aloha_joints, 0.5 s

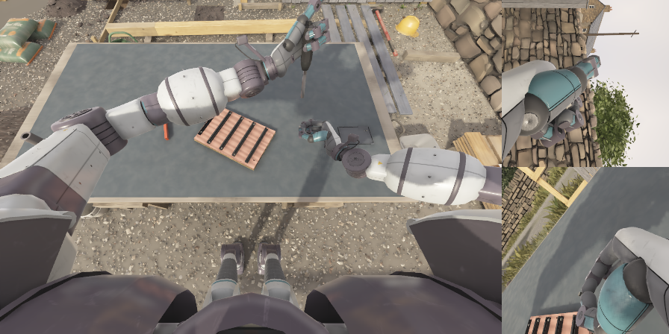R joints 55 70 -92 118 -56 -27 -147, 543 -190 117, 33 91 -25, 87 -40 -29, 0, tips 24 49 133, 28 65 135, 9 55 82. L joints 66 29 -74 103 34 21 141, 591 -205 457, -39 -74 55, -85 52 9, 0, tips 84 -118 98, 32 -44 81, 7 -42 72. Torso joints 534. Base. Head 0 68. Camera 129 0 726, 38 0 -93, 0 -100 0
[1.159, 0.499, -1.295, 1.795, 0.596, 0.370, 2.456, 0.00, 0.084, -0.118, 0.098, 0.032, -0.044, 0.081, 0.007, -0.042, 0.072, 0.966, 1.229, -1.603, 2.061, -0.977, -0.478, -2.574, 0.00, 0.024, 0.049, 0.133, 0.028, 0.065, 0.135, 0.009, 0.055, 0.082, 0.534, 0.000, 0.000, 0.000, 0.002, 1.185]

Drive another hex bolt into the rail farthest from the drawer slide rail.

[1.184, 0.493, -1.408, 1.732, 0.531, 0.541, 2.497, 0.00, 0.083, -0.118, 0.098, 0.032, -0.046, 0.076, 0.007, -0.046, 0.070, 0.966, 1.229, -1.603, 2.061, -0.978, -0.478, -2.574, 0.00, 0.024, 0.053, 0.131, 0.028, 0.063, 0.135, 0.009, 0.054, 0.082, 0.534, 0.000, 0.000, 0.000, 0.002, 1.185]
